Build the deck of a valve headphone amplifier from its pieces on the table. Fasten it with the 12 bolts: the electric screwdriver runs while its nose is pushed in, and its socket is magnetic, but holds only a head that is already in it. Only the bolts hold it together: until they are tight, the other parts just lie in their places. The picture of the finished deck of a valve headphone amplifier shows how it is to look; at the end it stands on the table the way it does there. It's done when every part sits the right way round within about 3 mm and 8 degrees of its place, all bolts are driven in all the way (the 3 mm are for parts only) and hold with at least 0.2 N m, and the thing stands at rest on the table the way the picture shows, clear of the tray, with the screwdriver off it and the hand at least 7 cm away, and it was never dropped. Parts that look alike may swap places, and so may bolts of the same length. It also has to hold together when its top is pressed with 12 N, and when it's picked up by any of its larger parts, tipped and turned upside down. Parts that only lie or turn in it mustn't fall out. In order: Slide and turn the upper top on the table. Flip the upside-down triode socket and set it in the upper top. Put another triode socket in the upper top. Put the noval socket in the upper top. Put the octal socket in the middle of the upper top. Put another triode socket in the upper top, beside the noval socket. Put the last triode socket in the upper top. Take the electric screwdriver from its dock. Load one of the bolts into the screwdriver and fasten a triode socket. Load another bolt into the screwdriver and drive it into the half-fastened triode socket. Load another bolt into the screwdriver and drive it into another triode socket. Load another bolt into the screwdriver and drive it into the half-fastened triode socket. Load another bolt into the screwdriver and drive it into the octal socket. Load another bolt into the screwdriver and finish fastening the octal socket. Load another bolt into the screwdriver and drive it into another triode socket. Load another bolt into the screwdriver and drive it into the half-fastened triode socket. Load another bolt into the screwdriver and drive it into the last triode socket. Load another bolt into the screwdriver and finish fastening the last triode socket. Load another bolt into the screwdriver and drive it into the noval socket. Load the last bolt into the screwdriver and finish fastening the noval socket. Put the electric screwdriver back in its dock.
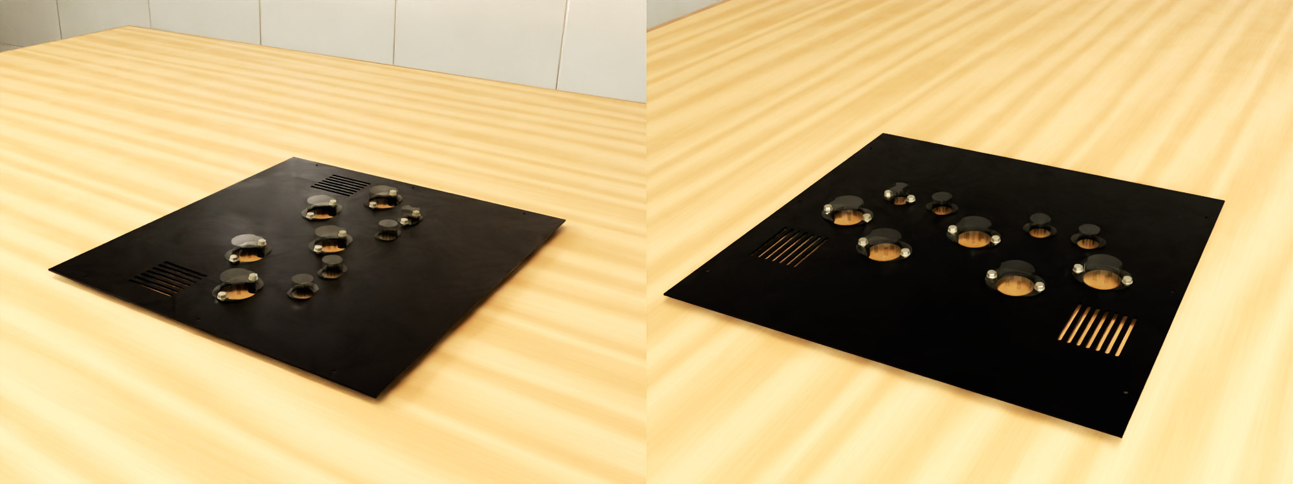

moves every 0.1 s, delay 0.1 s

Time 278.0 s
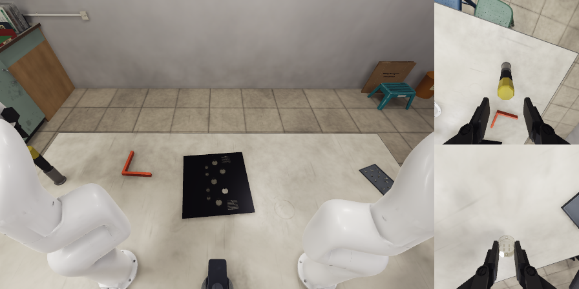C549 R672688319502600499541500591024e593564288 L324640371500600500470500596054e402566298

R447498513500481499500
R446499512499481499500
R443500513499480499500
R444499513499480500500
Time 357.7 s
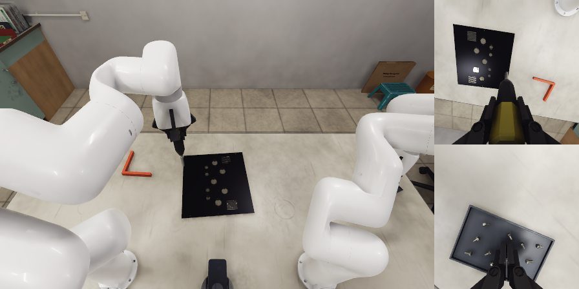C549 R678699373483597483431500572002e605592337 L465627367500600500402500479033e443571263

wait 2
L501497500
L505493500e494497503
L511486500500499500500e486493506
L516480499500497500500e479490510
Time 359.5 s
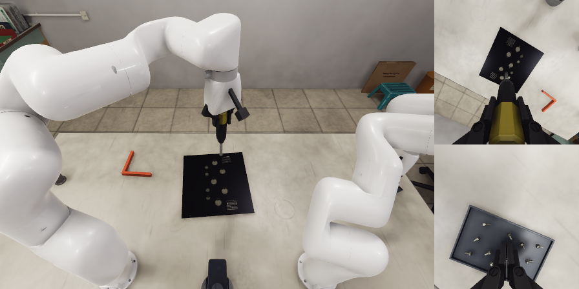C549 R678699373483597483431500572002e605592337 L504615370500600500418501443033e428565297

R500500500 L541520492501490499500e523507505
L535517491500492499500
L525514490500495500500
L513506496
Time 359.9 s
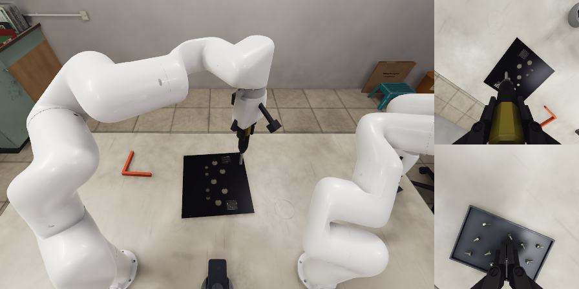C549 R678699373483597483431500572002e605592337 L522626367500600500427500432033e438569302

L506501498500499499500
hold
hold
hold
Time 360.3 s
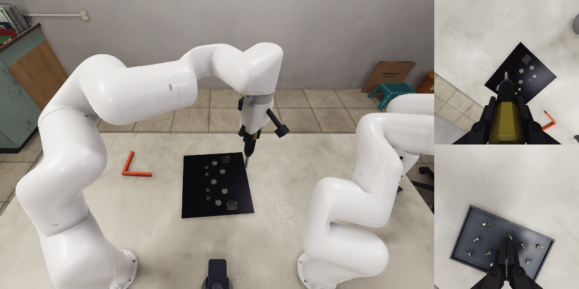C549 R678699373483597483431500572002e605592337 L526628365500600500429500429033e440570303

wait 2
R500494500
R499484499
R499473499500497501500
R498468499500493504500
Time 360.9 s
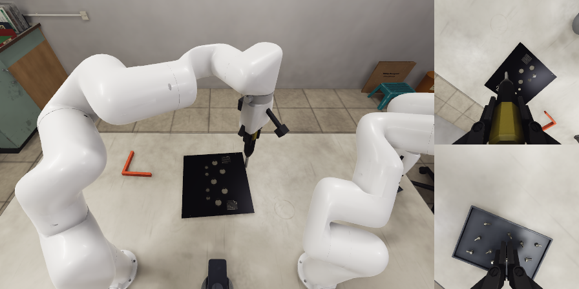C549 R678697373483597483431500572002e604591336 L526628365500600500429500429033e440569303

R490466500502486508500
R477464501503479511500
R461471503504474513500
R450484504504473515500
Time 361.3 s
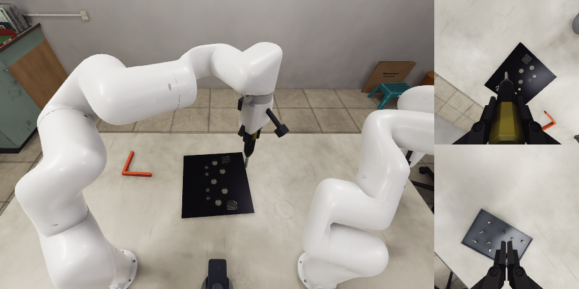C549 R673683373477596482419491558002e603585331 L526628365500600500429500429033e440570303

R444493503506473516500
R442496502507473516500
R443496502508474515500
R442495503508475516500 L500499500
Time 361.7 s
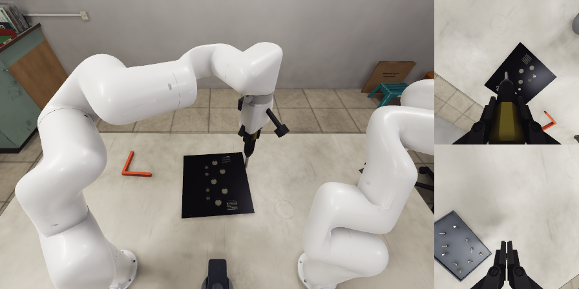C549 R652678374465591479407470523002e598579325 L526628365500600500429500430033e440570303

R443492503510475516500
R444493504511476516500
R443495504512476516500
R445496504512477516500
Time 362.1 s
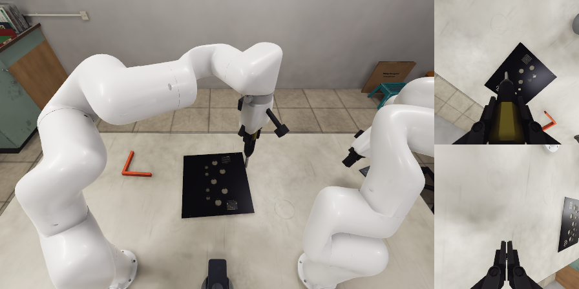C549 R628676375454585476415449485002e594574320 L526628365500600500429500429033e440570303

R444498504513477517500
R442499504513478517500
R441501502514479517500
R441500502516479517500
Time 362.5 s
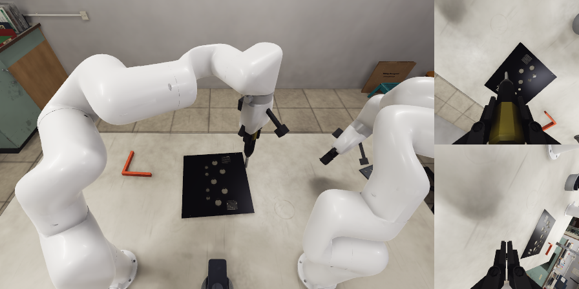C549 R605675377443578474439438450002e591572317 L526628365500600500429500429033e440570303

R443501502517479517500
R445501502517480517500
R444501501517481517500
R445500501518483517500
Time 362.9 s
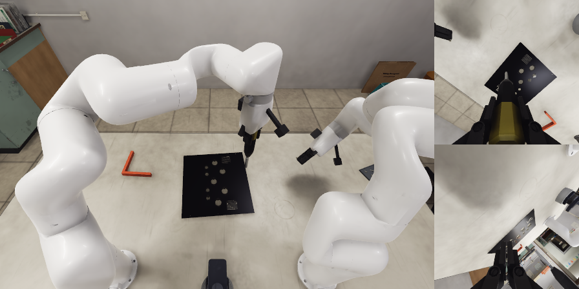C549 R581675377433569472474442423002e588571315 L526628365500600500429500430033e440570303

R444500502519483518500
R444501501519483518500
R445502501520485517500
R442504499521485518500
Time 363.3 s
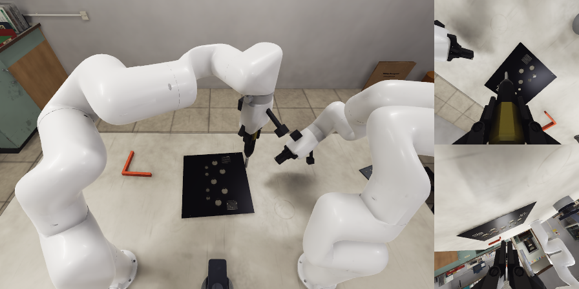C549 R559675378425559470507462408002e586571317 L526628365500600500429500429033e440569303

R447504498519487516500
R453502497517489514500
R462501495513493510500
R473501493506497505500
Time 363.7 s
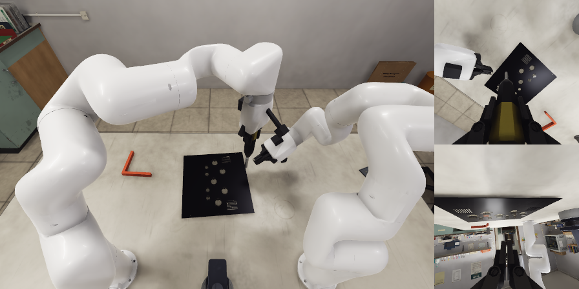C549 R537676377418549469532493405002e583572319 L526628365500600500429500430033e440569303

R483501494502500502500
hold
R499501499
hold
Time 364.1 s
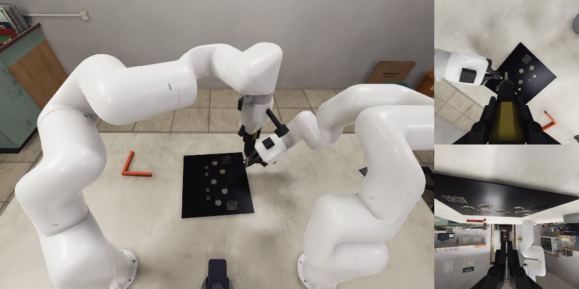C549 R529677375417546470534500406002e581572319 L526628365500600500429500429033e440570303

hold
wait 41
R500499498 L500499500500502500500
R500499492 L500499500500506500500
R501498486 L500499500500511500500
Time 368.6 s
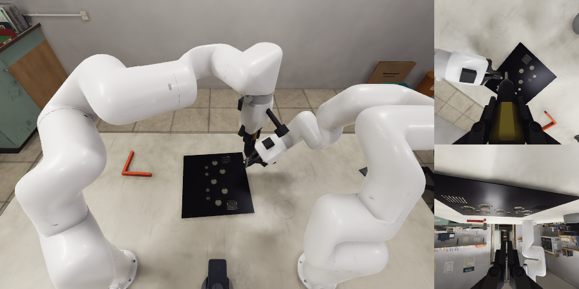C549 R529677375417546470534500406002e581572319 L526628365500600500428500430033e440569303

R501498483 L500499500500513500500
R502497484 L500499500500512500500
R501499488 L500498500500507500500
R501499493
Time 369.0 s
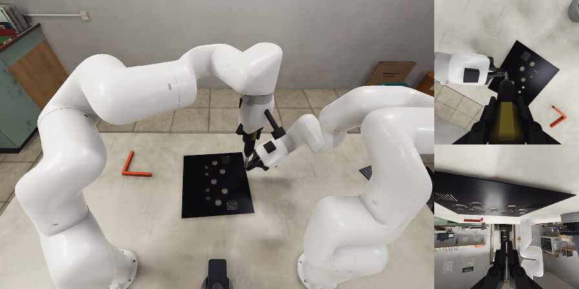C549 R529676369417546470534500406002e581570314 L526628366500600500418500442033e440570303

R500498498
hold
hold
hold
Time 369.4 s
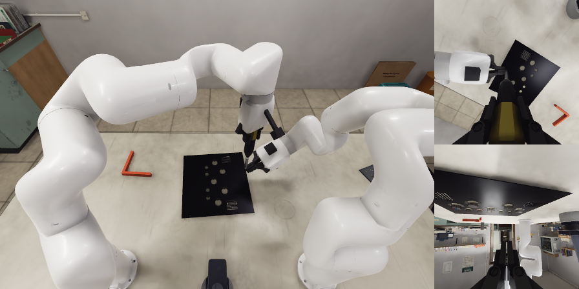C549 R529675367417546470534500406002e581569312 L526628366500600500417500444033e440570303

L500499500
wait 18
R501500500
R501499500
hold
hold
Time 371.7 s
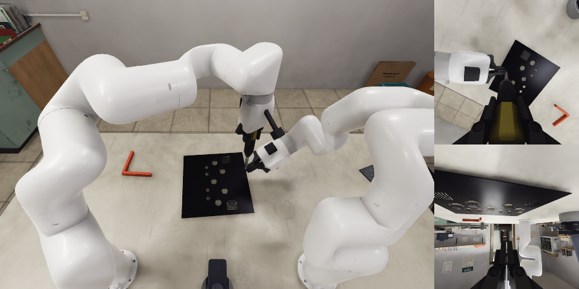C549 R530675367417546470534500406002e581569313 L526628366500600500417500444033e440570303

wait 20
R500498500
R500496500
R500496501
R500498500
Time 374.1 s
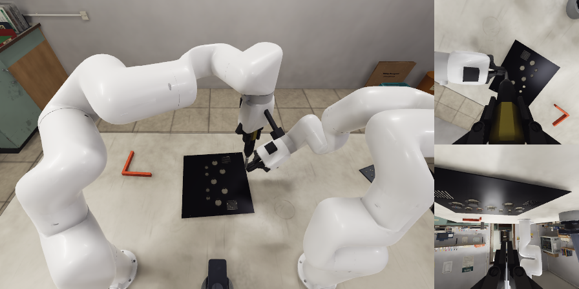C549 R530674367417546470534500406002e581569312 L526628366500600500417500444033e440570303

hold
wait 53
R500500500500500500514
hold
R501501501
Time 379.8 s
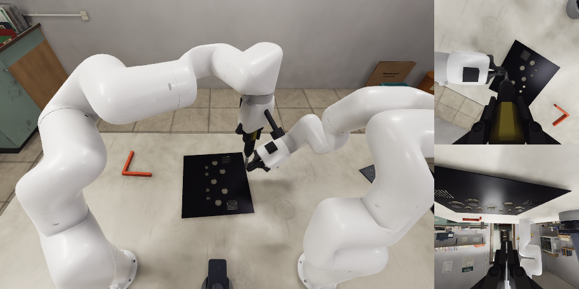C549 R530674367417546470534500406002e581569312 L526628366500600500417500444033e440570303

R505503502
R509505504501500500496 L500499500
R509505506503498500500 L498501499501501500500
R505504507507495501500 L494504497501503500500
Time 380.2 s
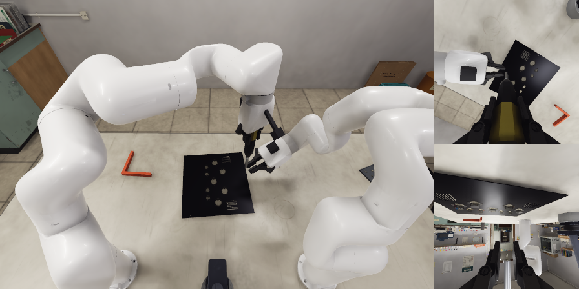C549 R532675368417547470534501406018e581569313 L526628366500600500417500444033e440570303

R495506509514491502500 L488509495500505500500
R484509510520487502500 L484513495499508500500
R474511509523484502500 L481517495500511500500
R472512510525483503500 L481518495500514500500
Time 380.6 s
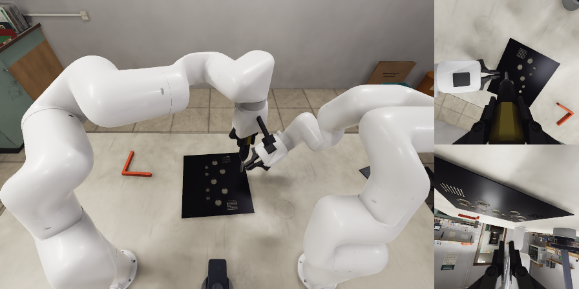C549 R528678372420551468547521414007e581571316 L521633364500600500412500452033e436568300

R470514510526482503500 L481519495500517500500
R468515509527482503500 L481520497500518501500
R471513510526483503500 L482517498500517500500
R471512508526483503500 L483517499500516500500
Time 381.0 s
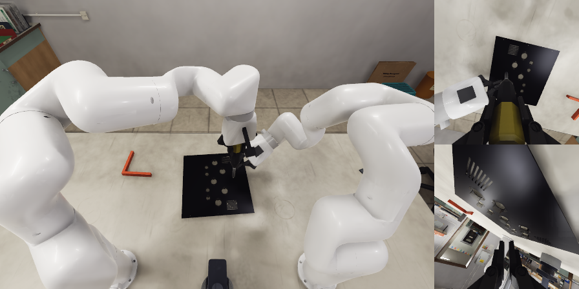C549 R517684376425559469564550442007e577573320 L513641362500600500403500474033e431565296

R473511507525484503500 L484516499500513500500
R475511505523485502500 L487516498500510501500
R481514504517488501500 L489515499500507500500
R488515503511493501500 L491514500499504500500
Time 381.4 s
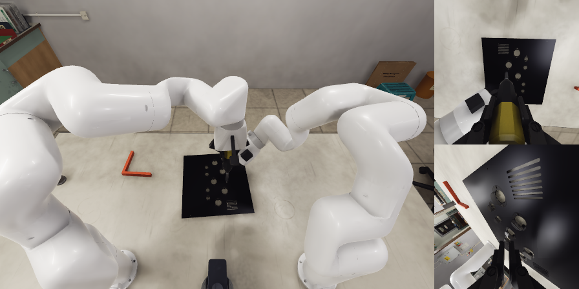C549 R506689379430566473571567478007e573575322 L507648361500600500400500491033e428565294

R496513503 L495511500
R498509501 L499510500
R499506500501500500500 L500508499
R500505500 L500506499
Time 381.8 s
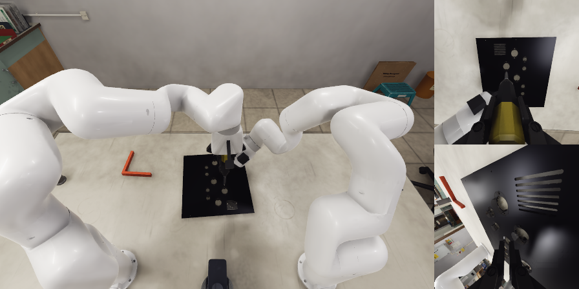C549 R504693380430567474571569485007e572577325 L506653362500600499400500493033e428564294

R500505499 L501503499501500500500
R500504500 L501503499
R501506500
R501507500
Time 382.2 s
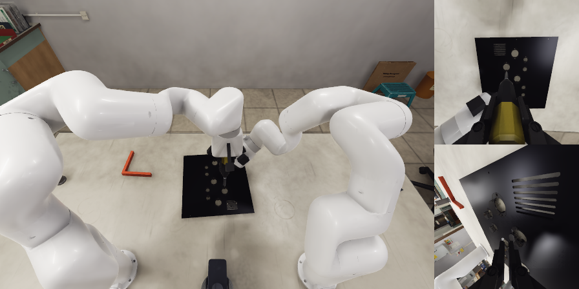C549 R504694380430567475571569486006e572577326 L506655361500600500400500493033e428565294

R500508500
R499508499
hold
hold
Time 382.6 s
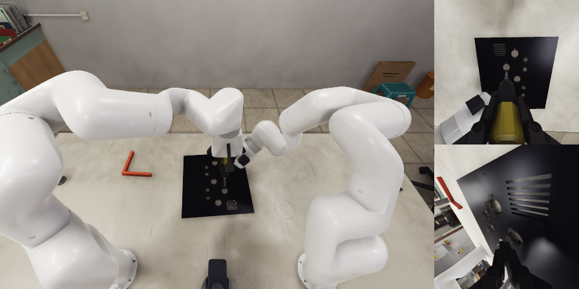C549 R505696380430567475571569486005e572578327 L506655361500600500400500493033e428565294

hold
hold
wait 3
R497505499499500500500
hold
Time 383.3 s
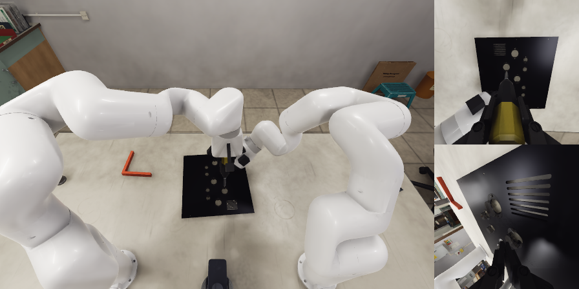C549 R505696380430567475571569486005e572578327 L506655361500600500400500493033e428565294

hold
hold
hold
hold
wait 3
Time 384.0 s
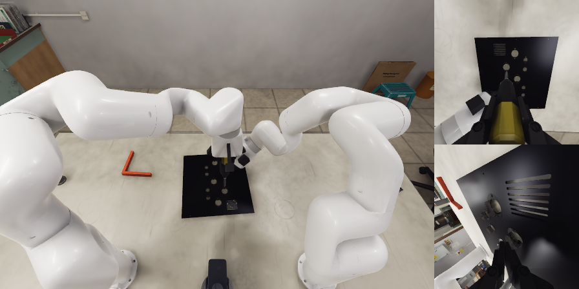C549 R505696380430567475571569485006e572578327 L506655361500600500400500493033e428565294

hold
hold
hold
hold
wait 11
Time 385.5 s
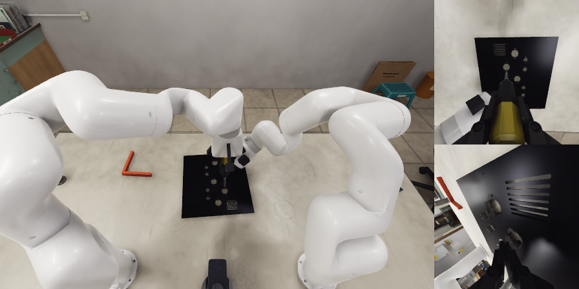C549 R505696380430567475571569485006e572578327 L506655361500600500400500493033e428565294

hold
hold
hold
hold
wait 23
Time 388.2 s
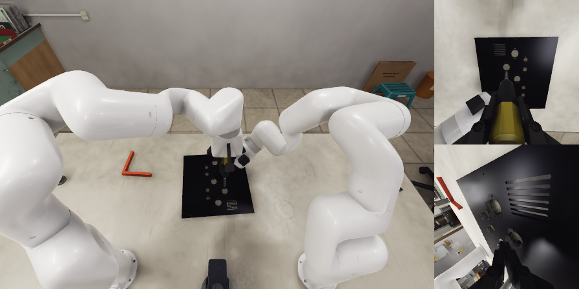C549 R505696380430567475571569485006e572578327 L506655361500600500400500493033e428565294

L500500500
L500502499
hold
L500501499
hold
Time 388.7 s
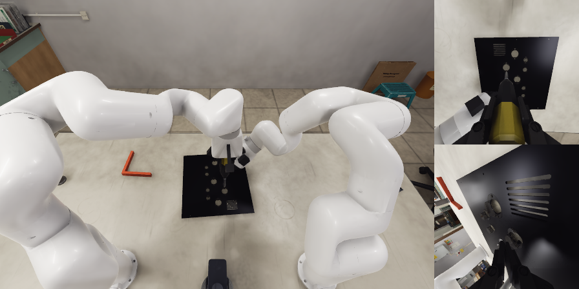C549 R505696380430567475571569485006e572578327 L506656361500600500400500493033e428565294

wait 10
L500500500
L500501500
hold
L500500500
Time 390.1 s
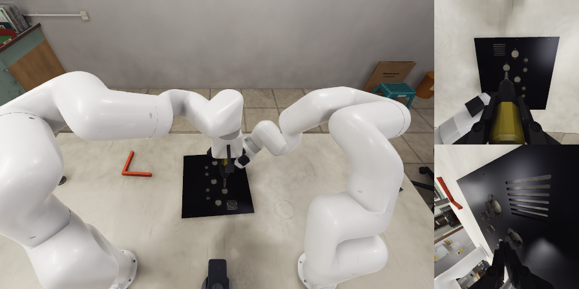C549 R505696380430567475571569485006e572578327 L506657361500600500400500493033e428565294

hold
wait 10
L500500500
L500502500
L500503500
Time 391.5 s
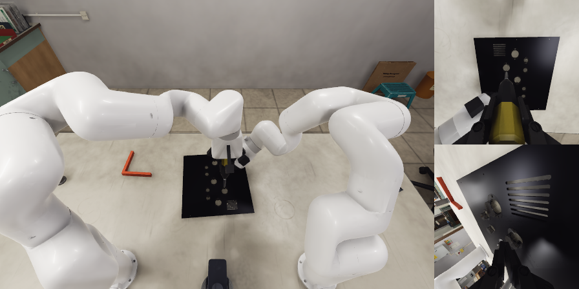C549 R505696380430567475571569485006e572578327 L506657361500600500400500493033e428565294

hold
hold
hold
hold
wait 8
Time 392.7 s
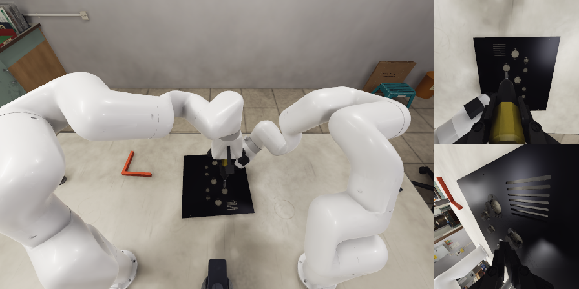C549 R505696380430567475571569485006e572578327 L506658361500600500400500493033e428565295

L500501500
L500502500
L500504500
L500505500
hold
L500504500
hold
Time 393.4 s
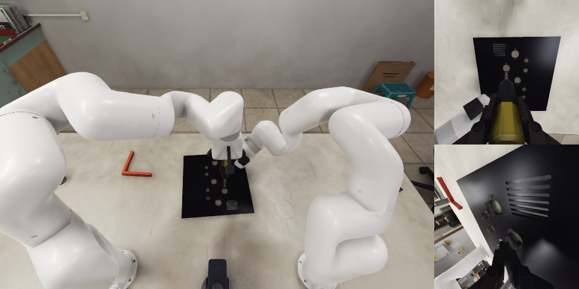C549 R505696380430567475571569485006e572578327 L506658361499600500400499493033e429565295

L499505499
L499505499
hold
L500505500
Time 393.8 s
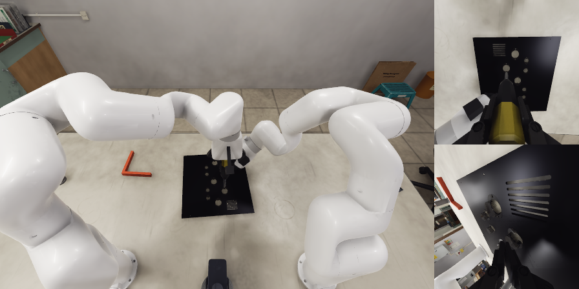C549 R505696380430567475571569485006e572578327 L506659361500600500400500493033e429565295

hold
hold
hold
hold
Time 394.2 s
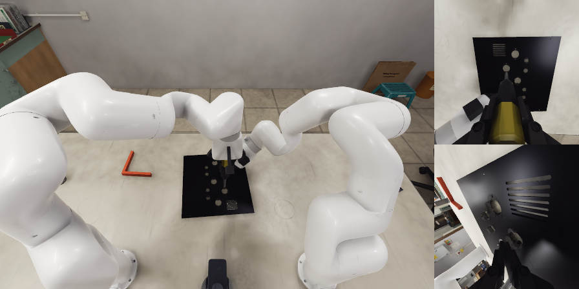C549 R505696380430567475571569485006e572578327 L506659361499600500400499493033e429565295

hold
hold
hold
hold
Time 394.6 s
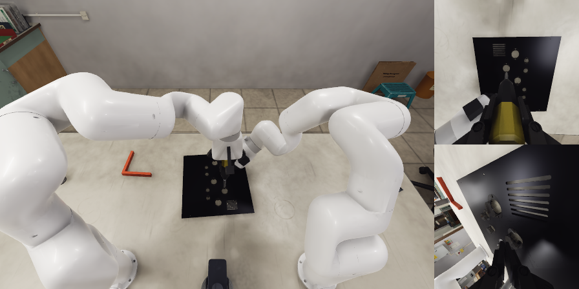C549 R505696380430567475571569485006e572578327 L506659361499600500400499493033e429565295

L499505500
hold
hold
L500505499
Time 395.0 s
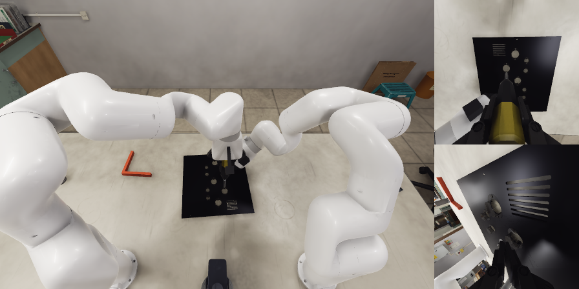C549 R505696380430567475571569485006e572578327 L506659361499600500400499493033e429565295

hold
L500505499
hold
L499505500
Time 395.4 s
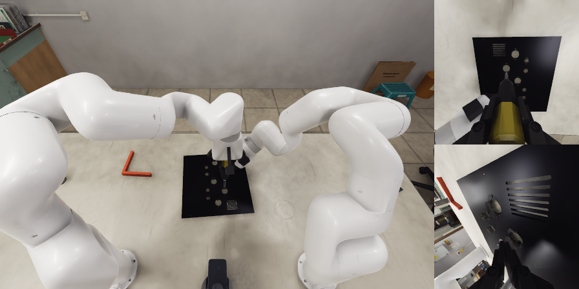C549 R505696380430567475571569485006e572578327 L506659361499600500400499493033e429565295

hold
L499506500
hold
hold
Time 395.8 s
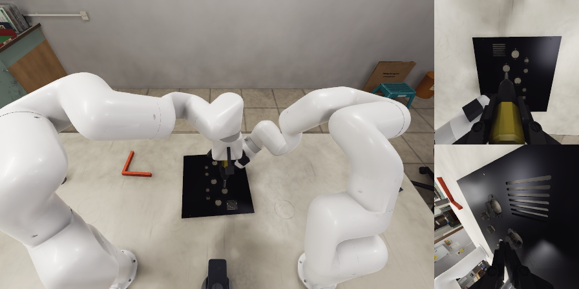C549 R505696380430567475571569485006e572578327 L506659361499600500400499493033e429565295

L499505499
hold
hold
hold
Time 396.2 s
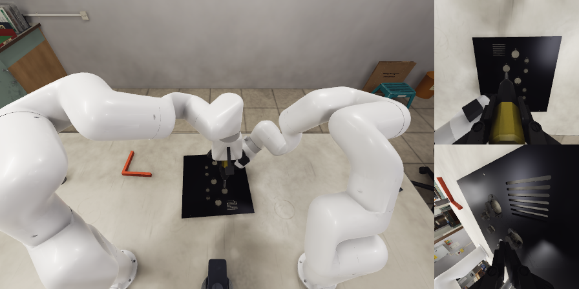C549 R505696380430567475571569485006e572578327 L506659361499600500400499493033e429565295

hold
L500506500
hold
hold
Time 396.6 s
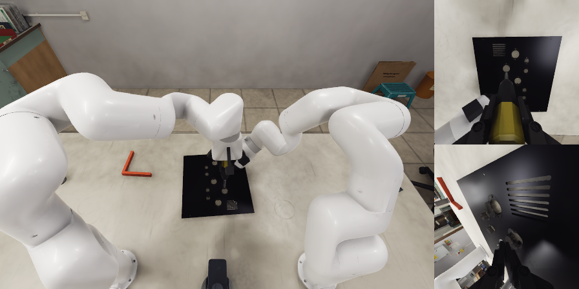C549 R505696380430567475571569485006e572578327 L506660361499600500400499493033e429565295

L499505499
hold
hold
hold
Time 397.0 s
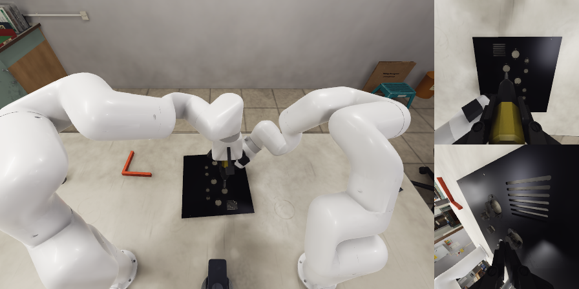C549 R505696380430567475571569485006e572578327 L506660361499600500400499493033e429565295

hold
hold
hold
L499506499
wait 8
L500504499
L500500500
L500496500
L500494499
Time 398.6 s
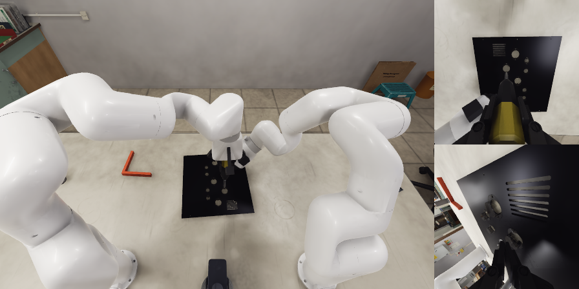C549 R505696380430567475571569485006e572578327 L506659361499600500400499493033e429565295

L500495499
hold
hold
hold
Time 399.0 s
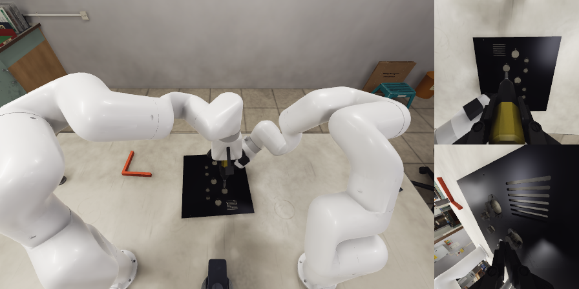C549 R505696380430567475571569485006e572578327 L506658361500600501400500493033e428565294

hold
hold
L500498500
hold
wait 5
